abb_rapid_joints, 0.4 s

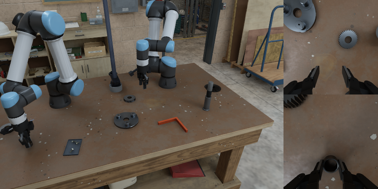R joints -41 9 135 144 90 49, 447 -579 27, 0 0 -100, -100 0 0, 37. L joints 32 -20 136 116 90 129, 249 145 150, 0 -1 -100, -99 -13 0, 57. Camera 1419 -227 825, -81 25 -52, 30 95 -1
T_ROB_R: MoveAbsJ [-41.0,8.6,135.1,143.6,90.0,48.8], vmax, fine, tool0;
T_ROB_R: g_MoveTo 37.1;
T_ROB_L: MoveAbsJ [31.8,-20.4,136.3,116.1,90.0,129.0], vmax, fine, tool0;
T_ROB_L: g_MoveTo 56.9;

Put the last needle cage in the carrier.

T_ROB_R: MoveAbsJ [-40.9,5.0,132.9,136.1,89.0,48.9], vmax, fine, tool0;
T_ROB_R: g_MoveTo 27.7;
T_ROB_L: MoveAbsJ [30.4,-19.1,134.6,119.4,86.7,123.9], vmax, fine, tool0;
T_ROB_L: g_MoveTo 56.2;
